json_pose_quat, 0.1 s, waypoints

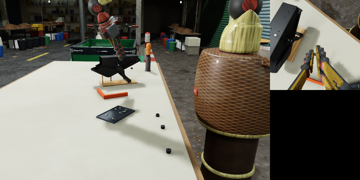R 569 -184 204, -35 -35 -87, -72 69 1, 6. Base. Camera 467 991 400, 2 -95 -31, -100 -2 1
{"arm": {"position": [0.569, -0.184, 0.204], "rotation": [0.240, 0.379, -0.888, 0.097], "gripper": 0.006}, "base": [0.000, 0.000, 0.000]}

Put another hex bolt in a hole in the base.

{"arm": {"position": [0.572, -0.210, 0.223], "rotation": [0.176, 0.416, -0.889, 0.075], "gripper": 0.000}, "base": [0.000, 0.001, 0.000]}
